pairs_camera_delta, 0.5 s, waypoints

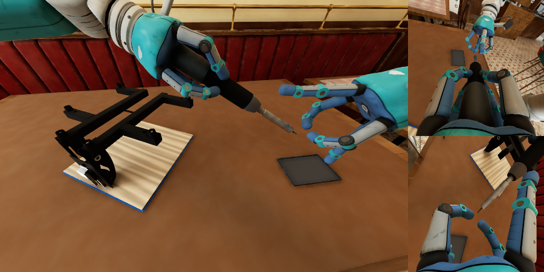R 178 -7 238, -68 43 59, 21 -65 73, 14, tips 0 -14 112, 92 0 112, 0 14 111, -90 0 114. L 20 -87 216, 87 46 15, 29 -26 -92, 22, tips 0 17 122, 17 0 123, 0 -18 122, -17 0 123. Base. Head 12 42. Camera 1123, 0 -74 -67

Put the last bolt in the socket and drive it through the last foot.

R: position x=+90 y=-21 z=-62 rotation rx=-13.6 ry=+24.8 rz=-7.2 grip=+1 thumb thumb_x=+0 thumb_y=-1 thumb_z=+0 index index_x=+4 index_y=+0 index_z=-4 middle middle_x=+0 middle_y=+0 middle_z=+0 ring ring_x=-4 ring_y=+0 ring_z=-3 | L: position x=-85 y=-64 z=+19 rotation rx=+2.7 ry=-8.3 rz=+9.1 grip=-15 thumb thumb_x=+1 thumb_y=-26 thumb_z=-17 index index_x=-42 index_y=-7 index_z=-37 middle middle_x=+3 middle_y=+39 middle_z=-33 ring ring_x=+39 ring_y=-7 ring_z=-33 | base forward=+0 left=+0 turn_left=+0.0 | head pan=+0.1 tilt=-0.1
